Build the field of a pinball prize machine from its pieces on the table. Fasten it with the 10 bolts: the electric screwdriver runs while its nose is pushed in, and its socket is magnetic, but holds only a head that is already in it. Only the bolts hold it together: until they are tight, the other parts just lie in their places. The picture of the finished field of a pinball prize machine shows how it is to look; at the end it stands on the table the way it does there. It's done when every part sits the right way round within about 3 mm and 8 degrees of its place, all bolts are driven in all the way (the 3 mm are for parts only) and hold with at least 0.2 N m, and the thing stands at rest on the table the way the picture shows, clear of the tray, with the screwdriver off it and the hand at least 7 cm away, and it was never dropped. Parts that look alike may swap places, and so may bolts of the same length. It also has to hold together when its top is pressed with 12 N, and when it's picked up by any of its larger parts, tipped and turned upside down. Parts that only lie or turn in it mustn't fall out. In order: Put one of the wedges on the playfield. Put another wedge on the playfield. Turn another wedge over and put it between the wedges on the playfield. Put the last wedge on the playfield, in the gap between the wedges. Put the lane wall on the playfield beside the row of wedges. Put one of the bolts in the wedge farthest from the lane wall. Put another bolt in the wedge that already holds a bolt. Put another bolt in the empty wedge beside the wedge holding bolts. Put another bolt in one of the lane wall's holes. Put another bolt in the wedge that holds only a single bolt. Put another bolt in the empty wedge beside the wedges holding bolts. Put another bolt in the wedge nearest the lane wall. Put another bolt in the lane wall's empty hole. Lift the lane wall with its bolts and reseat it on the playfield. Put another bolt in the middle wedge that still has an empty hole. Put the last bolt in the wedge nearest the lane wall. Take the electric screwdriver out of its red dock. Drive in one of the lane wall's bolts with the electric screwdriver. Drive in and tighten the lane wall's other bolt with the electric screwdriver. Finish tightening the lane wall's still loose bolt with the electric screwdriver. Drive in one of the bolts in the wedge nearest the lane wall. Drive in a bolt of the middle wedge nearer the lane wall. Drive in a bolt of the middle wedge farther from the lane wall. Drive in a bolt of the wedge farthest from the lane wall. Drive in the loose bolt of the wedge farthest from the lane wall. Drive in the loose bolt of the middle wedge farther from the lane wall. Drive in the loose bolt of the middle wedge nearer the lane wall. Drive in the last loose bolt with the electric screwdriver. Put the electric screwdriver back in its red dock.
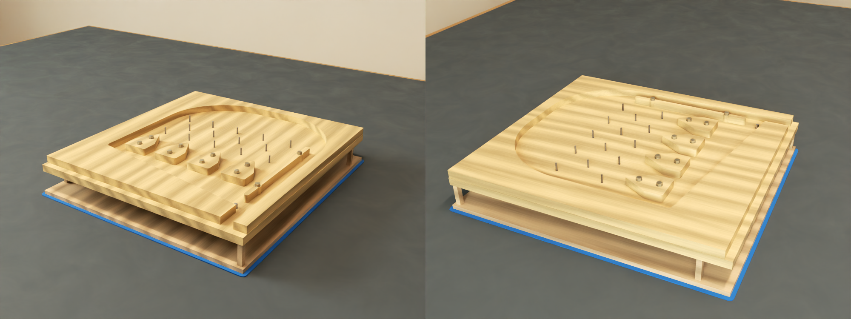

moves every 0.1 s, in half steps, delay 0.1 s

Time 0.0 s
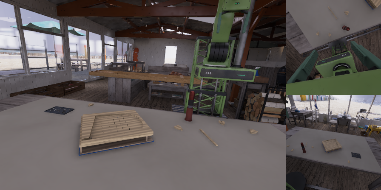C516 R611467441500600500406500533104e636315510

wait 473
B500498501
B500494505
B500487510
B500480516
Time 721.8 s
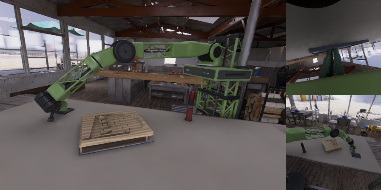C516 R371595471477553582404500474006e471496458

R507472493496502500500
R516466486491502499500
R530458476487504499500
R546458466481506497500
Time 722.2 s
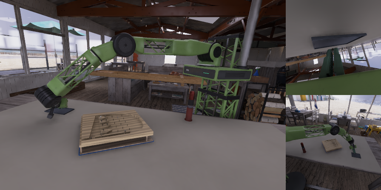C516 R373590469478556580403499474006e471488458

R560464451473510497500
R572472440469512497500
R580480432464512496500
R584484433463512495500
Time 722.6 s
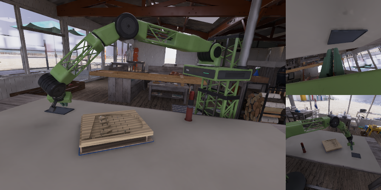C516 R386583458484571569402496481006e474466454

R584486433463514495500
R583488430463514495500
R585490428462512497500
R585492431462512497500
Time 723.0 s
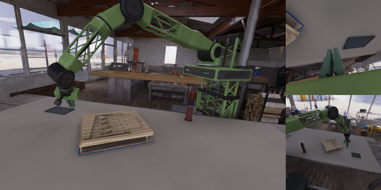C516 R404580443490586549401494491006e480445451

R583494430463512495500
R582496429463512495500
R585494428463512495500
R583496430463512495500
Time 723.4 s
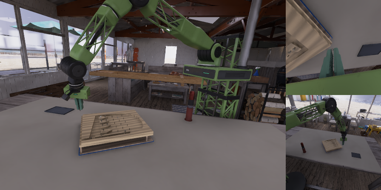C516 R422579429495597526400495501006e487429449

R583498430463512495500
R582498429460512496500
R583498427460512496500
R582500432463508498500
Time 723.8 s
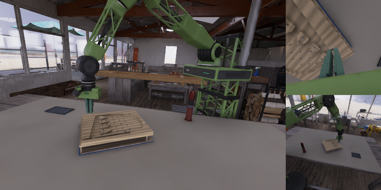C516 R439578414499600499401499510006e492418448

R582508443469496499500
R585514457475484498500
R588520464479480496500
R589522462478480493500
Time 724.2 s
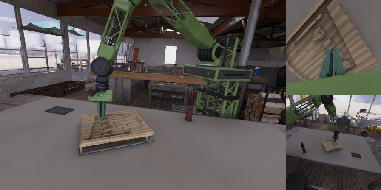C516 R457580403501598479400502506006e497413445

R573520457477482495500
R549514451474500495500
R507502449476538494500
R479494463481554492500
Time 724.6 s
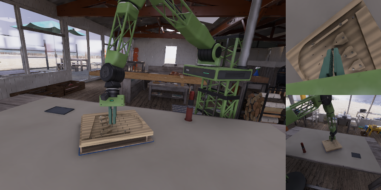C516 R470583394505593465400506501006e499415440

R480494480
R493498493497510498500
R498500499500502500500
hold
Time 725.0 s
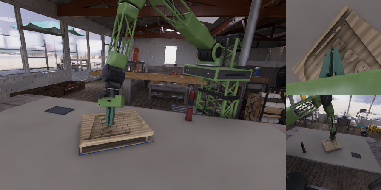C516 R467582391500591458403510522006e499415440

hold
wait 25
R500502500
R500504500499500502500
R499506502498500503500
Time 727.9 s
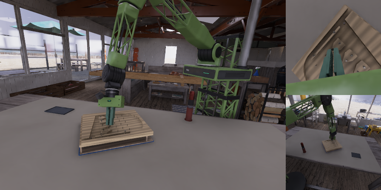C516 R467582391500591458403510522006e499416440

R499508502
R499508502
R500508500
R500506500
